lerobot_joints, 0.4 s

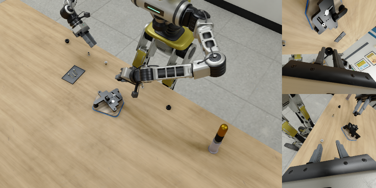R joints 73 87 -86 117 -46 59 -119, 338 -229 137, 0 77 -63, 76 41 50, 45. L joints 97 46 -109 104 -49 40 -116, 438 46 145, 0 -74 -67, 51 -58 64, 25. Torso joints 343. Base. Camera 1108 647 1228, -49 -34 -80, -60 80 2
{"right_j1.pos": 73.4, "right_j2.pos": 86.8, "right_j3.pos": -86.5, "right_j4.pos": 117.2, "right_j5.pos": -45.9, "right_j6.pos": 59.0, "right_j7.pos": -118.8, "right_grip.pos": 41, "left_j1.pos": 97.1, "left_j2.pos": 46.0, "left_j3.pos": -109.0, "left_j4.pos": 103.9, "left_j5.pos": -48.7, "left_j6.pos": 39.8, "left_j7.pos": -115.7, "left_grip.pos": 23, "t1.pos": 343.0, "forward.pos": 0.0, "left.pos": 0.0, "turn_left.pos": 0.0}

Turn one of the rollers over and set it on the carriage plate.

{"right_j1.pos": 75.0, "right_j2.pos": 91.6, "right_j3.pos": -82.9, "right_j4.pos": 113.9, "right_j5.pos": -65.5, "right_j6.pos": 72.7, "right_j7.pos": -113.6, "right_grip.pos": 41, "left_j1.pos": 106.7, "left_j2.pos": 28.8, "left_j3.pos": -118.2, "left_j4.pos": 86.8, "left_j5.pos": -58.0, "left_j6.pos": 56.0, "left_j7.pos": -110.6, "left_grip.pos": 16, "t1.pos": 343.3, "forward.pos": 0.0, "left.pos": -0.1, "turn_left.pos": 0.0}
